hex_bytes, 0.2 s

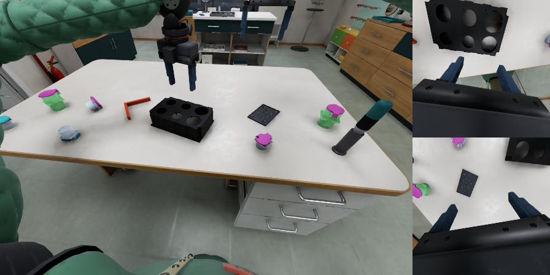R 179 121 580, 0 100 0, -99 1 12, 110. L -79 232 471, 0 100 0, 86 0 -50, 72. Base. Camera 455, 0 72 70, 100 0 0

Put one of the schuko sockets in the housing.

7FE7F980280080080000089DA0E8D481780F8A2587800800800
